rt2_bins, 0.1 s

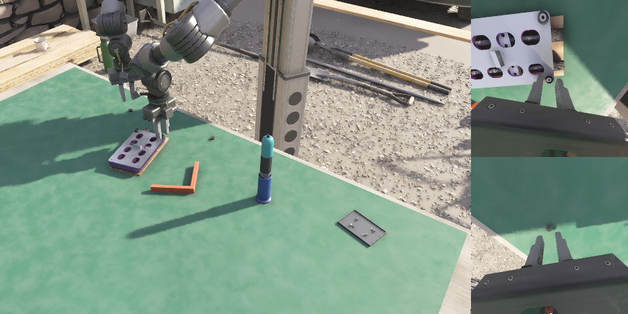R 480 -129 62, 0 0 -100, 100 0 0, 24. L 431 127 49, 0 1 -100, -89 -46 -1, 24. Base. Camera 740 1324 926, -34 -70 -63, -90 43 2

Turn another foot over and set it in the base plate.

0 128 128 120 128 128 128 200 128 128 132 128 128 128 199 128 128 128
